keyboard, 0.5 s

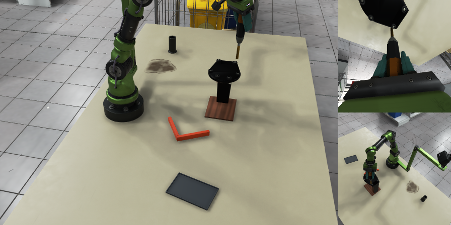R 279 534 1233, 31 93 18, -50 0 87, 35. Camera 898, 0 61 79, 100 1 0

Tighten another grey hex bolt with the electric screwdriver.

> f2 w9 x33
